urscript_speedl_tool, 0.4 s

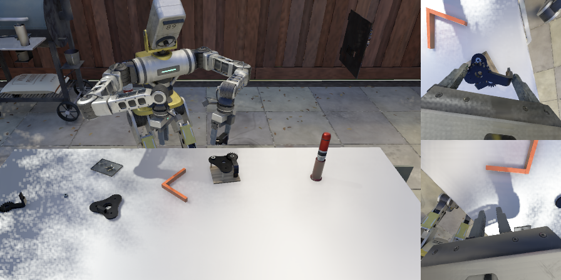R -188 786 1113, 0 100 -1, -36 -1 -93, 24. L 45 780 1124, -13 99 -9, 56 15 82, 97. Base. Camera 1685, 0 58 82, 100 -1 0

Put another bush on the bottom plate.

speedl(in_tool([0.000, 0.000, 0.000, 0.00, 0.00, 0.00]), a=5) # right
rq_move(198) # right
speedl(in_tool([-0.011, -0.045, 0.023, 0.04, 0.02, 0.49]), a=5) # left
rq_move(53) # left
set_base([0.000, 0.000, 0.000])
